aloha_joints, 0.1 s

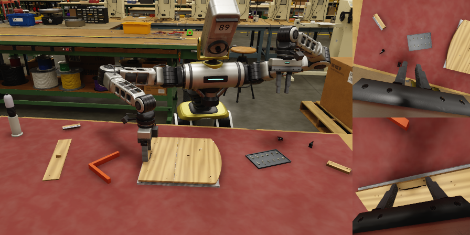R joints 117 67 -120 105 -82 83 -44, 419 -348 31, 0 -1 -100, -98 20 -1, 72. L joints 122 48 -82 105 -69 106 -127, 395 189 257, 20 -4 -98, -17 -99 0, 21. Torso joints 229. Base. Camera 1383 -368 628, -90 13 -42, 14 99 0
[2.131, 0.829, -1.433, 1.841, -1.201, 1.848, -2.220, 0.20, 2.039, 1.174, -2.090, 1.828, -1.435, 1.453, -0.771, 0.65, 0.229, 0.000, 0.000, 0.000]

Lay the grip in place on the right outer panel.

[2.132, 0.829, -1.433, 1.840, -1.201, 1.848, -2.220, 0.20, 2.038, 1.176, -2.091, 1.829, -1.438, 1.450, -0.771, 0.57, 0.229, 0.000, 0.000, 0.000]
